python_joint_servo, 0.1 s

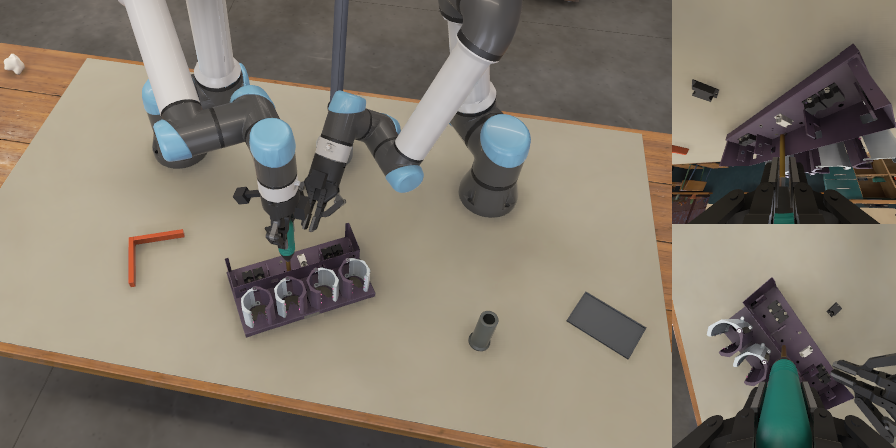R joints 33 7 104 111 89 -52, 422 -21 969, -1 2 -100, -100 8 1, 36. L joints 56 14 139 190 118 32, 314 7 877, 69 -17 -70, 24 97 0, 10. Camera 1122 219 2011, -58 -11 -81, -19 98 0
right.servo_j([0.574, 0.119, 1.809, 1.940, 1.554, -0.915])
right.gripper.move(0.036)
left.servo_j([0.979, 0.240, 2.433, 3.313, 2.065, 0.567])
left.gripper.move(0.010)

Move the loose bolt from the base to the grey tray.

right.servo_j([0.577, 0.117, 1.810, 1.943, 1.549, -0.912])
right.gripper.move(0.026)
left.servo_j([0.979, 0.240, 2.433, 3.313, 2.066, 0.567])
